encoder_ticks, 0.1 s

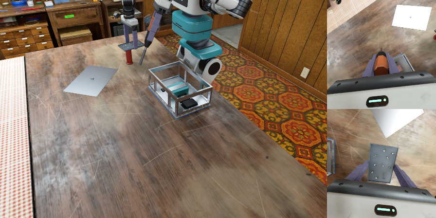R joints 99 19 -102 93 -82 80 65, 453 -43 910, 0 0 -100, 15 -99 0, 96. L joints 124 68 -97 103 -86 91 14, 500 369 1120, 41 0 -91, -31 -94 -14, 34. Torso joints 348. Base. Camera 881 1258 1522, -34 -68 -65, -89 45 0
3175,2259,889,3109,1114,2964,2786,96,3460,2825,942,3218,1071,3085,2211,34,348,0,0,2048

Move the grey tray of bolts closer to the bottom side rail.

3181,2200,888,3093,1126,2958,2851,86,3464,2825,944,3218,1073,3089,2211,24,346,0,0,2048
